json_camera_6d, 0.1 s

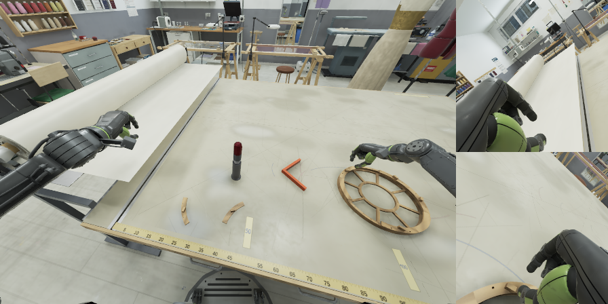R 572 46 684, -6 65 76, -6 -76 64, 10, tips 15 29 124, 16 65 125, 7 43 74, -10 40 66, -22 39 59. L -327 -74 536, -3 17 98, 4 98 -17, 10, tips 15 -29 124, 15 -64 125, 7 -44 74, -10 -40 66, -22 -39 59. Base. Head 0 45. Camera 1365, 0 -71 -71
{"right": {"position": [0.572, 0.046, 0.684], "rotation": [-0.996, 0.009, -0.083, -0.061, -0.763, 0.644], "gripper": 0.010, "thumb": [0.015, 0.029, 0.124], "index": [0.016, 0.065, 0.125], "middle": [0.007, 0.043, 0.074], "ring": [-0.010, 0.040, 0.066], "little": [-0.022, 0.039, 0.059]}, "left": {"position": [-0.327, -0.074, 0.536], "rotation": [0.999, -0.030, 0.035, 0.035, 0.985, -0.170], "gripper": 0.010, "thumb": [0.015, -0.029, 0.124], "index": [0.015, -0.064, 0.125], "middle": [0.007, -0.044, 0.074], "ring": [-0.010, -0.040, 0.066], "little": [-0.022, -0.039, 0.059]}, "base": [0.000, 0.000, 0.000], "head": [0.001, 0.787]}

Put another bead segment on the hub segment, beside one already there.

{"right": {"position": [0.575, 0.048, 0.685], "rotation": [-0.996, 0.008, -0.085, -0.061, -0.763, 0.644], "gripper": 0.010, "thumb": [0.015, 0.029, 0.124], "index": [0.015, 0.064, 0.125], "middle": [0.007, 0.043, 0.074], "ring": [-0.010, 0.041, 0.066], "little": [-0.021, 0.039, 0.059]}, "left": {"position": [-0.323, -0.075, 0.535], "rotation": [0.999, -0.028, 0.037, 0.034, 0.985, -0.170], "gripper": 0.010, "thumb": [0.015, -0.029, 0.124], "index": [0.015, -0.065, 0.125], "middle": [0.007, -0.044, 0.074], "ring": [-0.010, -0.040, 0.065], "little": [-0.022, -0.039, 0.059]}, "base": [0.002, 0.016, 0.002], "head": [0.001, 0.787]}
